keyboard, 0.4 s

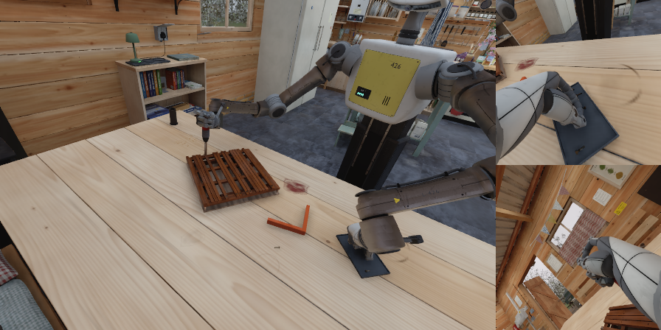R -92 371 815, 54 -21 -81, -82 -36 -45, 0, tips 25 83 120, 26 84 99, 6 43 73, -12 36 67. L 426 599 423, 32 94 -8, 2 -9 -100, 0, tips 19 -45 122, 20 -57 123, 7 -47 74, -11 -44 66. Base. Camera 605, 5 57 82, 100 -9 0

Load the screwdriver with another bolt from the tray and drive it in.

L> r15 s1 middle 0 0 -4 ring 0 -1 -4
